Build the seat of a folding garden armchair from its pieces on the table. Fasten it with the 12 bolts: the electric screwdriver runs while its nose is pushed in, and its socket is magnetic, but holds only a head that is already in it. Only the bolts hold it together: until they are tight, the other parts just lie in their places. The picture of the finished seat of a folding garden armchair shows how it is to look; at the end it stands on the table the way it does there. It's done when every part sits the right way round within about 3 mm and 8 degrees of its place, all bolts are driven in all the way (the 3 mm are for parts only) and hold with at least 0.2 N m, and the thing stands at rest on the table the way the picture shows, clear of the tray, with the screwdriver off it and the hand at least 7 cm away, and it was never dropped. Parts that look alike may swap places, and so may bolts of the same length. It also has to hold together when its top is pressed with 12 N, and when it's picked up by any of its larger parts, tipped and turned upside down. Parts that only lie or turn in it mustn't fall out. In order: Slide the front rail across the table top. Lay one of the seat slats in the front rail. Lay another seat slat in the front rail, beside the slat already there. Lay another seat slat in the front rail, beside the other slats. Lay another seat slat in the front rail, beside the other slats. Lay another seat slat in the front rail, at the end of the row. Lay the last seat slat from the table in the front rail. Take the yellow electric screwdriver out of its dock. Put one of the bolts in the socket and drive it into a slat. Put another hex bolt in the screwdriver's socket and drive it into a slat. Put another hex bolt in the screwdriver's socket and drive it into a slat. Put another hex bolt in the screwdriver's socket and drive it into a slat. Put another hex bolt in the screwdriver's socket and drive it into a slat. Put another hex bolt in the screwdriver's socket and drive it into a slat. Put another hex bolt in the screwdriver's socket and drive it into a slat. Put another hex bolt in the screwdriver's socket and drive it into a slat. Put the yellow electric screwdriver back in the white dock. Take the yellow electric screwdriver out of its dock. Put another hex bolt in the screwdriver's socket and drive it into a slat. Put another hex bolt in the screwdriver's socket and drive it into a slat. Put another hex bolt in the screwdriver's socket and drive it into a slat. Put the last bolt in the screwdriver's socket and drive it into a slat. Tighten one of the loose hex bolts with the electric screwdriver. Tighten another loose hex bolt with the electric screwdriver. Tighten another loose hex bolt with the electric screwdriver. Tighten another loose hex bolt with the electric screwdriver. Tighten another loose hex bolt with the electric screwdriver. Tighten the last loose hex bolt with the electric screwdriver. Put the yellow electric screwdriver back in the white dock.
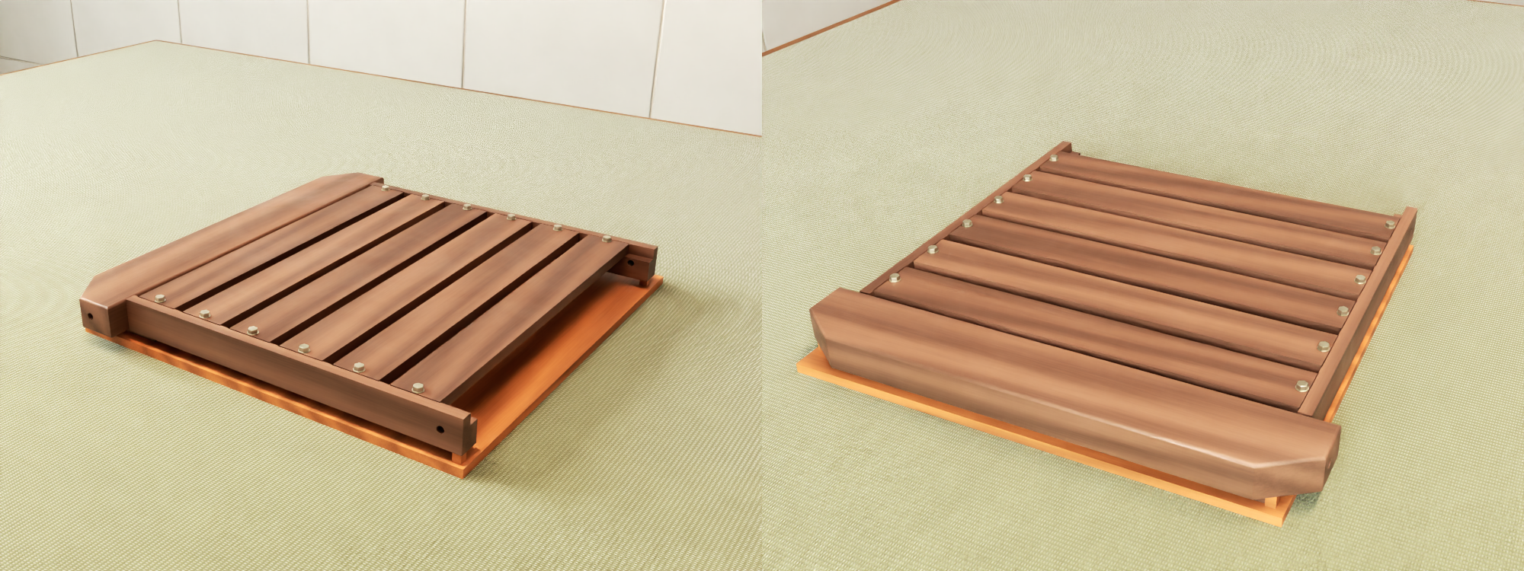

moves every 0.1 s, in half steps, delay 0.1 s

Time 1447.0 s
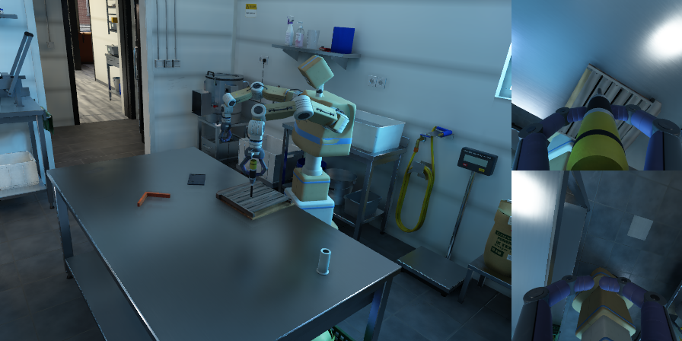C522 R463699882499600501564500577006t500488630i500510630e513607888 L508670665501600500404501527023t500521630i500482629e562588683

B501506466
B500504475
B500502485
hold
hold
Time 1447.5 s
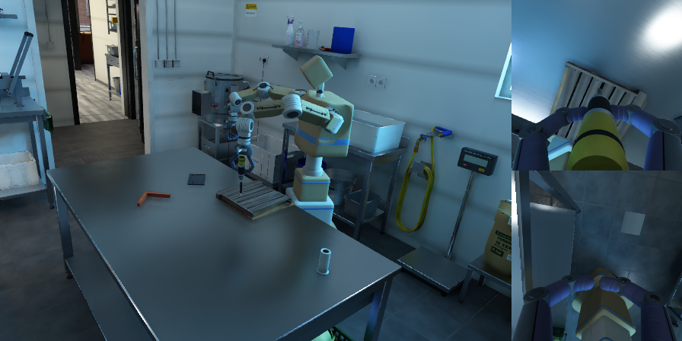C522 R472699893499600501571500571006t500488630i500510630e524607895 L496670673501600500407501537023t500521630i500482629e551588685

hold
hold
hold
hold
hold
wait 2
